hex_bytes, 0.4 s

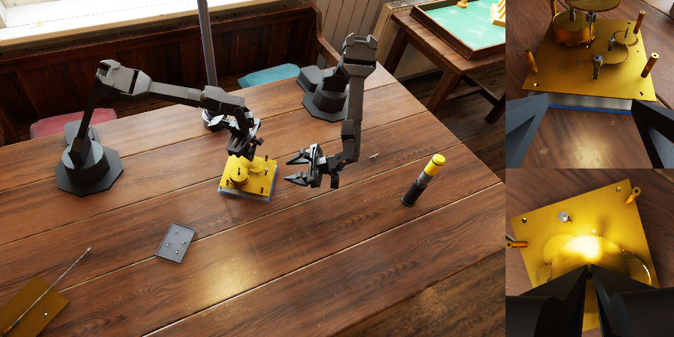R 57 887 741, 22 97 -8, -44 3 -90, 3. L 185 921 721, -79 59 14, 17 0 99, 60. Camera 1001, 6 78 62, 100 -7 0

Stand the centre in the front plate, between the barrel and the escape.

7E97ED84E831803756FFF800800800800800800171
